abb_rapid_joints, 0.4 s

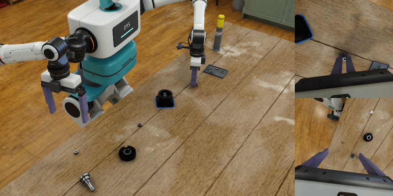R joints 71 124 -45 128 -66 104 -84, 197 -477 216, 5 -5 -100, 99 10 4, 128. L joints 105 38 -117 110 -84 70 -93, 424 165 16, 0 0 -100, -34 94 -1, 13. Torso joints 255. Base. Camera 850 -1059 982, -38 67 -64, 87 49 0
T_ROB_R: MoveAbsJ [71.5,123.7,-45.0,128.2,-66.4,103.7,-84.3], vmax, fine, tool0;
T_ROB_R: g_MoveTo 128.0;
T_ROB_L: MoveAbsJ [104.9,38.4,-116.7,109.7,-84.3,69.6,-92.7], vmax, fine, tool0;
T_ROB_L: g_MoveTo 13.1;
Set_torso [255.0];
Set_base [0.0,0.0,0.0];

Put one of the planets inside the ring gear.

T_ROB_R: MoveAbsJ [81.6,121.4,-57.5,129.5,-71.0,105.8,-79.5], vmax, fine, tool0;
T_ROB_L: MoveAbsJ [105.0,38.4,-116.7,109.7,-84.3,69.7,-92.6], vmax, fine, tool0;
T_ROB_L: g_MoveTo 9.1;
Set_base [0.0,-0.1,0.0];
